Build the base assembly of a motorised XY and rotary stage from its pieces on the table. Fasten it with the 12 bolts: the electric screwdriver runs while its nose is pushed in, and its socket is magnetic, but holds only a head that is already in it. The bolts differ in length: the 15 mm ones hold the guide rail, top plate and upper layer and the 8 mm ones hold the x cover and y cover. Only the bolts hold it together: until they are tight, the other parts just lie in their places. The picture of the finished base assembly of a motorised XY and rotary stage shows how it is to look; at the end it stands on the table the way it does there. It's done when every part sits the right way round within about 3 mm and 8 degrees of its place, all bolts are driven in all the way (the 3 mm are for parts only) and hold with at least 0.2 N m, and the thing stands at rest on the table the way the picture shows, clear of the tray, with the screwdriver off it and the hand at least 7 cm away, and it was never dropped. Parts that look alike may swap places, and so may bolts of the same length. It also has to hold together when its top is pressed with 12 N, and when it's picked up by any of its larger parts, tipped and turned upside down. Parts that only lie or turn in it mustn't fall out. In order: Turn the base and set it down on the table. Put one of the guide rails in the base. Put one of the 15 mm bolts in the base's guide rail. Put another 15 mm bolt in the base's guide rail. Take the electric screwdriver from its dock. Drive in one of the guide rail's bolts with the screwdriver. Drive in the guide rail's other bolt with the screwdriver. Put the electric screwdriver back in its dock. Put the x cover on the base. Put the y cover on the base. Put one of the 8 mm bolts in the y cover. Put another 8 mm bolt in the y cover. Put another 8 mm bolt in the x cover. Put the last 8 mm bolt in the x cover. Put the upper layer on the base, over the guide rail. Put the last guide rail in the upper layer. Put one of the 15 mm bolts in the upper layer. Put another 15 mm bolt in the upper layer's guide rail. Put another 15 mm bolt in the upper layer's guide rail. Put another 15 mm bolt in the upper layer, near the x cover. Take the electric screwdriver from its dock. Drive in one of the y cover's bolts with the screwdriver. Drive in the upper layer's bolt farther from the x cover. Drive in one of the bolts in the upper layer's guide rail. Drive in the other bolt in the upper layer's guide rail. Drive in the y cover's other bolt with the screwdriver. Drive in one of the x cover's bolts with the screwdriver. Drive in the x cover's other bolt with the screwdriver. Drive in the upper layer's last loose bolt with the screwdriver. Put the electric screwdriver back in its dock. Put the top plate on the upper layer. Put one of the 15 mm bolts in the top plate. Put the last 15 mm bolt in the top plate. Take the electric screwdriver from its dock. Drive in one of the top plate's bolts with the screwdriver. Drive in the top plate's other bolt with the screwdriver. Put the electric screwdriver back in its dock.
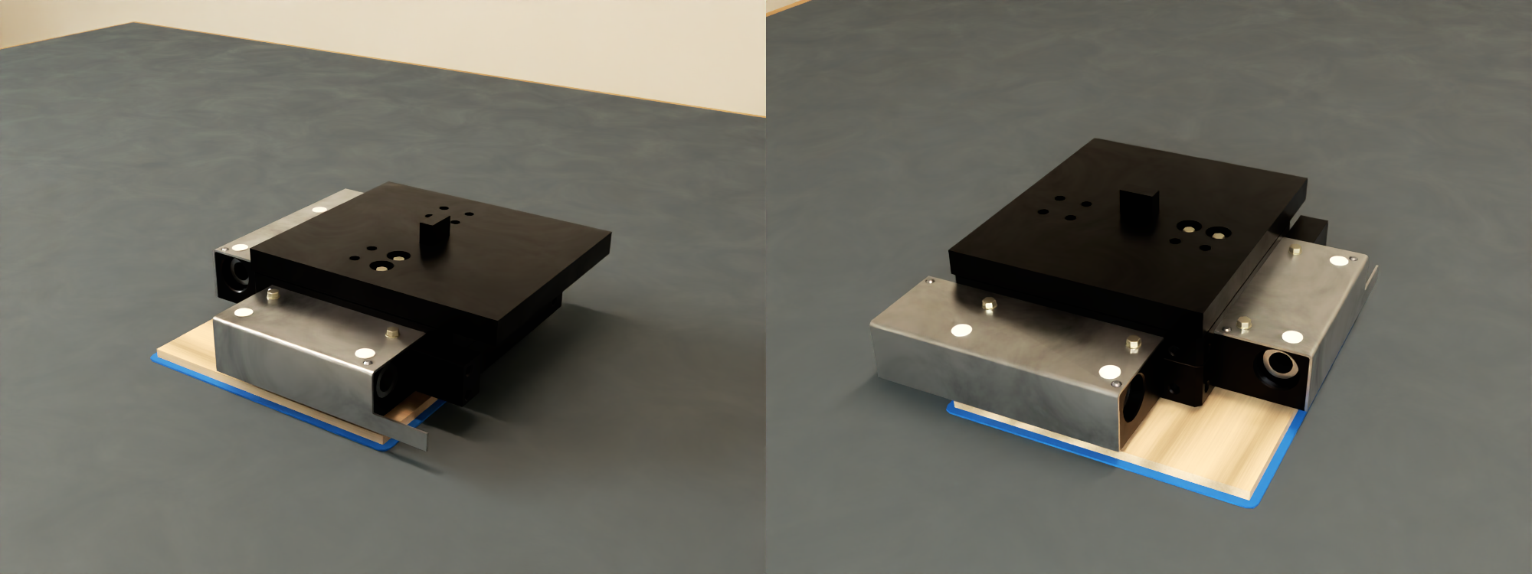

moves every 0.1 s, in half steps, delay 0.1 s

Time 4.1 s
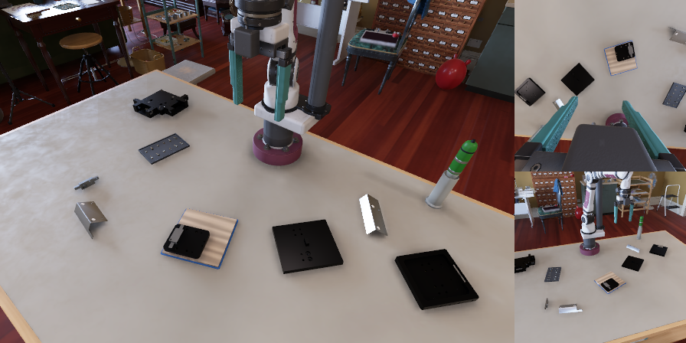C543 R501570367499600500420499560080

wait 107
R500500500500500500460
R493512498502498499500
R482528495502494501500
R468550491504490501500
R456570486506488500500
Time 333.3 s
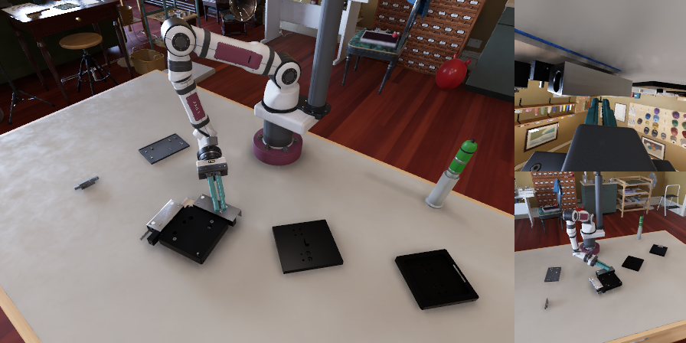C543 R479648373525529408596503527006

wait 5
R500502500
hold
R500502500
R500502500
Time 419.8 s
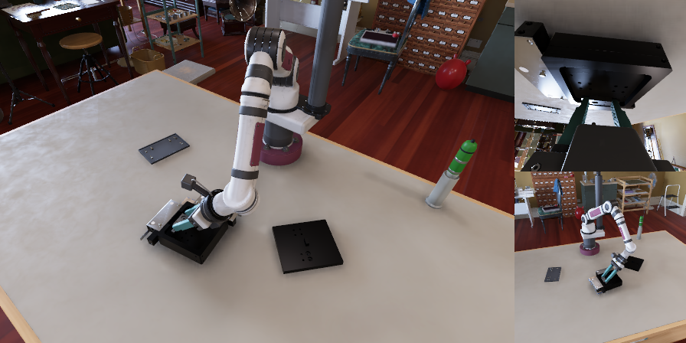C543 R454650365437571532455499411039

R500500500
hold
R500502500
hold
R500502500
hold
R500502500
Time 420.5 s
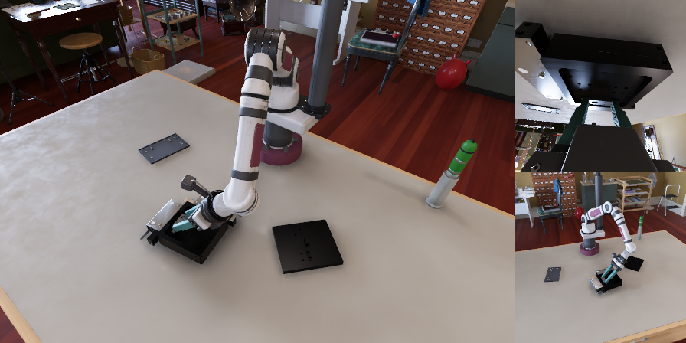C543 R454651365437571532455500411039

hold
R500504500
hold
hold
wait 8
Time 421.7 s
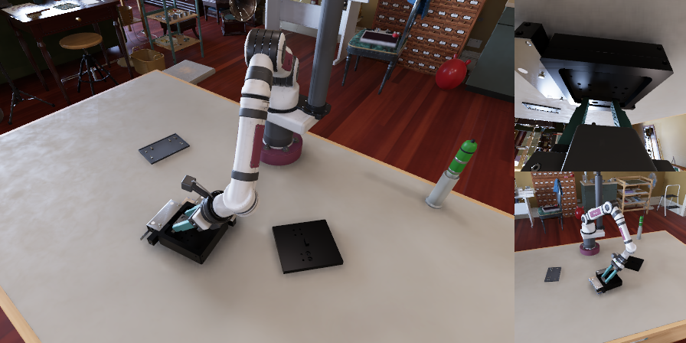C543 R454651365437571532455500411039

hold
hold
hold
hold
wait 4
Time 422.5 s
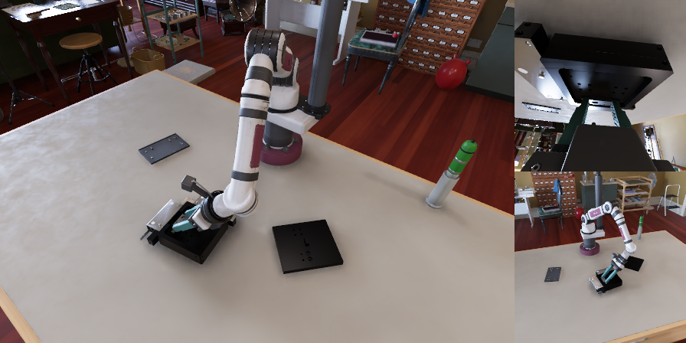C543 R454651365437571532455500411039

hold
hold
hold
hold
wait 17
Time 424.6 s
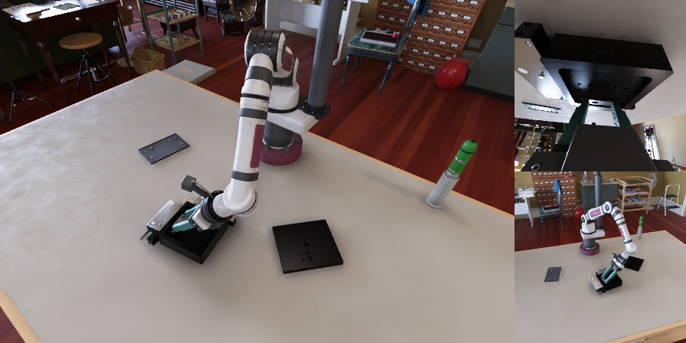C543 R454651365437571532455500411039

hold
R500502500
R500500500
R500500500498500501515
R500500500500500500509
R500500500500500500500
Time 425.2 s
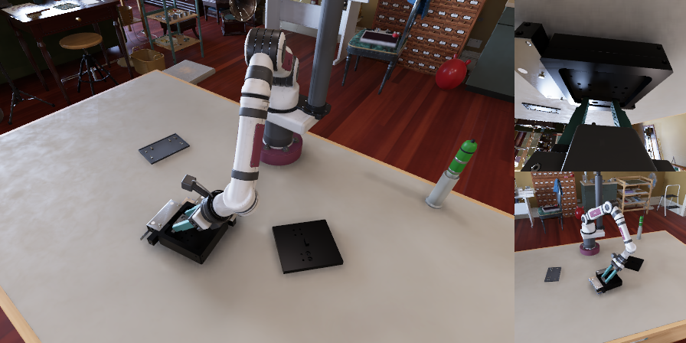C543 R454651365437571532455500411039

hold
hold
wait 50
R500486500
R499470502498502501470
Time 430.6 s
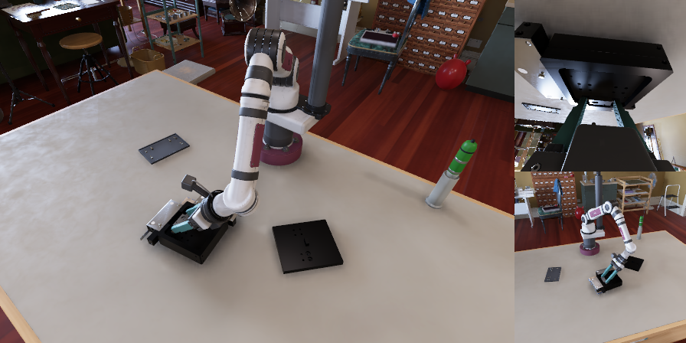C543 R454650365437571532455499411048

R491468519491516499500
R481478539483536499500
R474490552475550499500
R471496557473558502500
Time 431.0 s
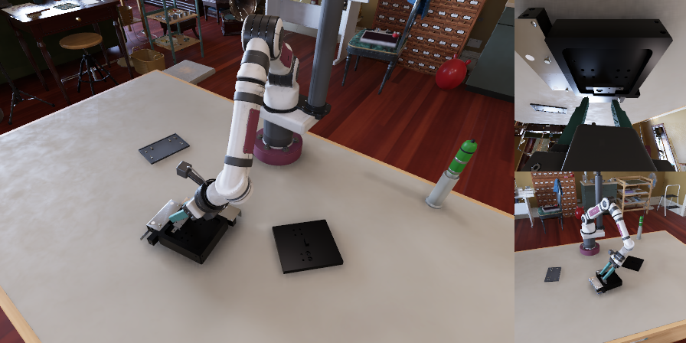C543 R451645371443574535440492420025

R471498557473562502500
R471500557473562502500
R471500557474562504500
R471498557476562505500
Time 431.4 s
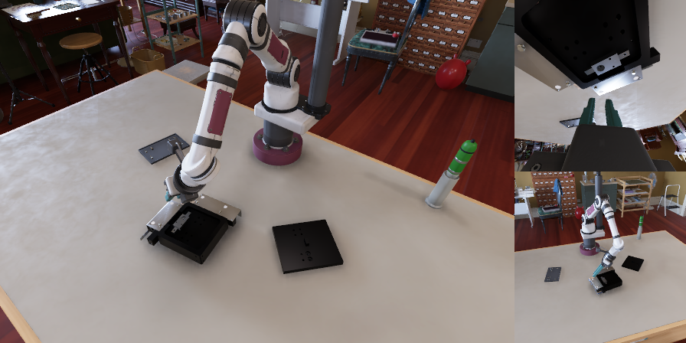C543 R445645384460582541412478458018

R473498556479564506500
R471500557479564506500
R471502555480564508500
R473502554480564508500
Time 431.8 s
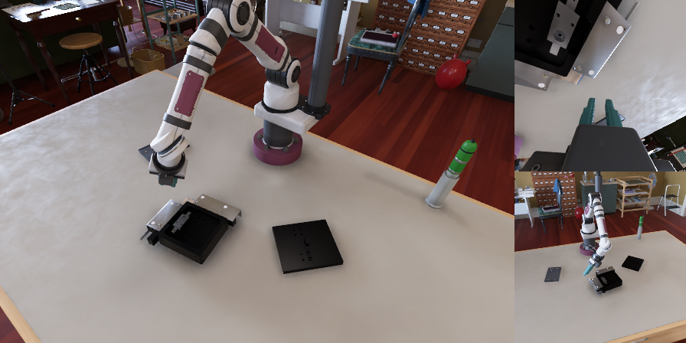C543 R439644396476588542405470508018

R473500554481564508500
R473498554482564510500
R472500552484564509500
R474500552484564509500
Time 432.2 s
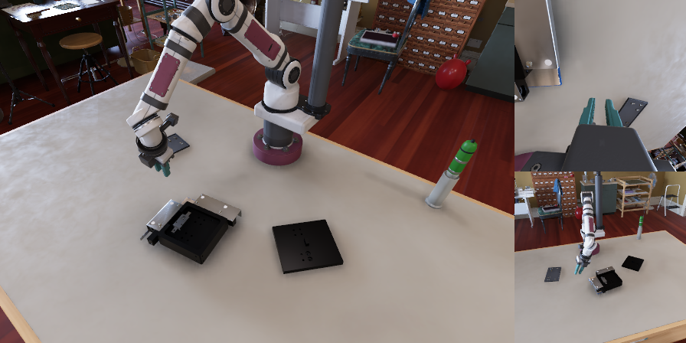C543 R433644408489592536422469555018

R474500552484564509500
R475502549486564509500
R473502550488564510500
R474500552488564510500
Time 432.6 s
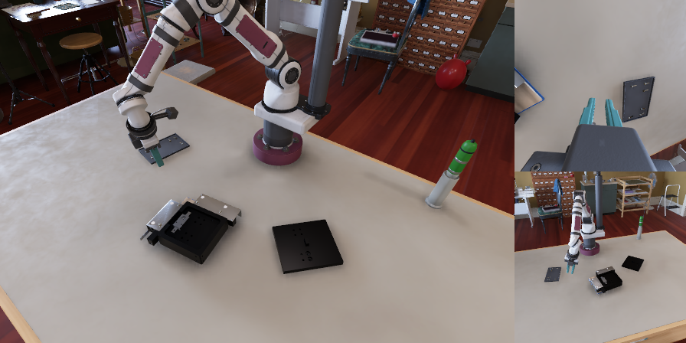C543 R428645420499596528460474588018

R472498552486566510500
R472500552486566510500
R473498554488564510500
R473496554488564508500
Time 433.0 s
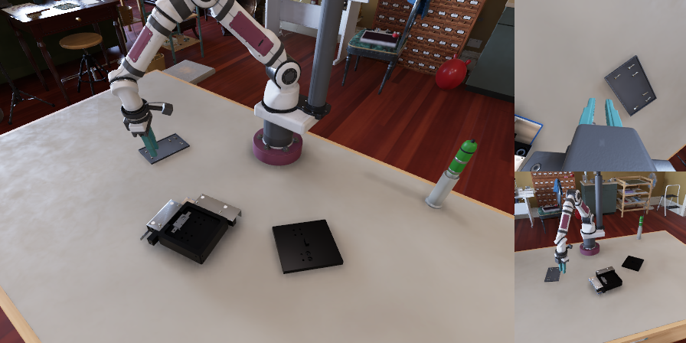C543 R422645431504599517508483598018

R473498554488564508500
R473502554490566509500
R473506554490566509500
R476514551490564507500
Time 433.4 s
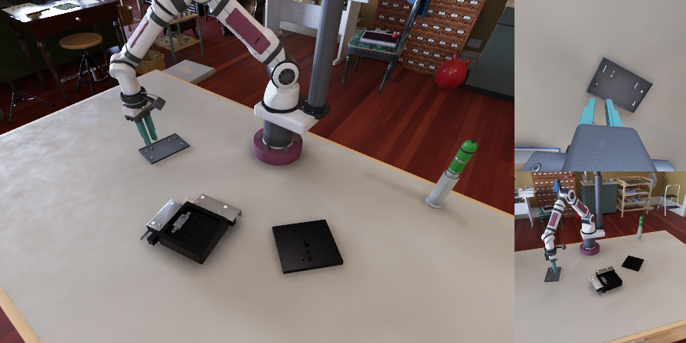C543 R416645444503600505560495580018

R483532539494548506500
R488548522497526505500
R495550510499510502500
R499542502
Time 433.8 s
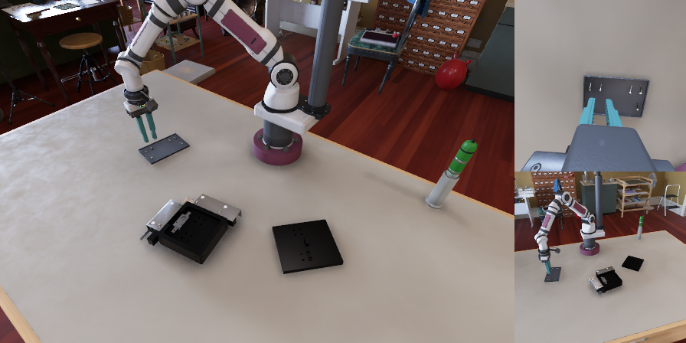C543 R413653450501600500577499564018

R500524500
hold
hold
hold
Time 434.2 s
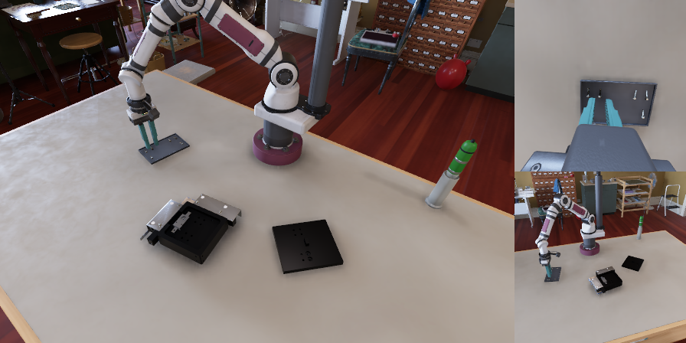C543 R413657450501600500577499564018

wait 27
R500500500500500500494
R500508500
R499518498
R499520498
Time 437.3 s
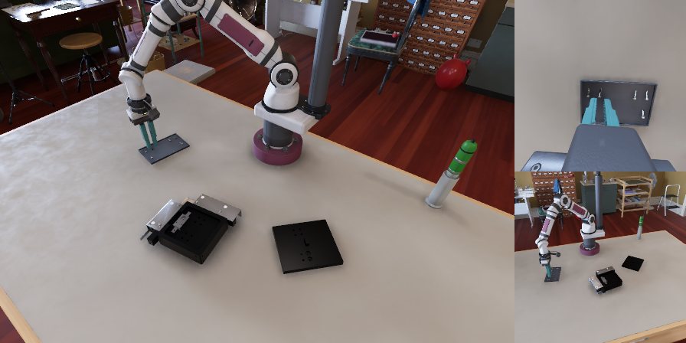C543 R413658450501600500577499564012

R500516500
R500512500
R499510498
hold
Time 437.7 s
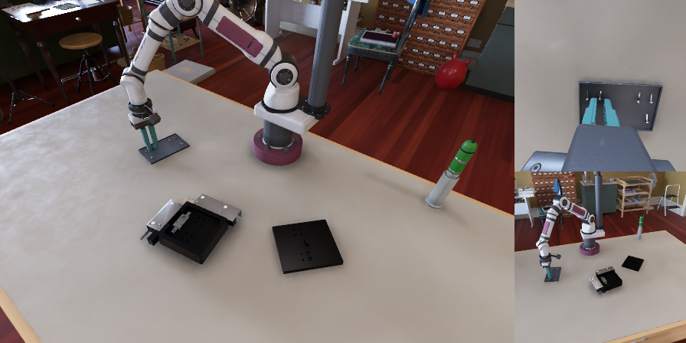C543 R413662450501600500577499564012

R500502500
R500502500500500500488
hold
hold
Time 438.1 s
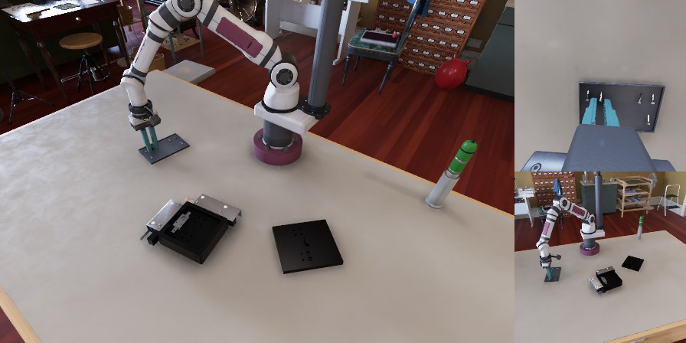C543 R413662450501600500577499564010

hold
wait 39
R500496500
R500482500
R503466497
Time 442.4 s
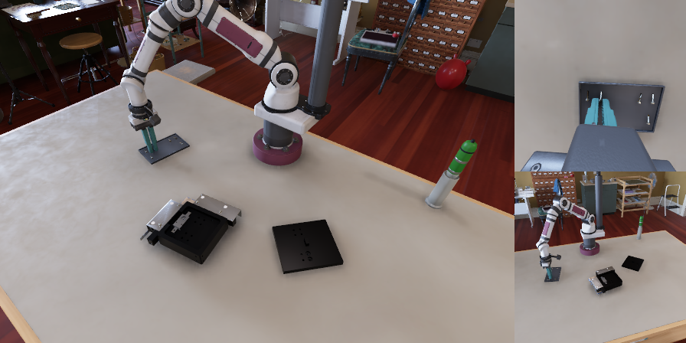C543 R413661450501600500577499564006

R507452483497500497500
R515452462491498490500
R527464431484498482500
R539476409478500475500
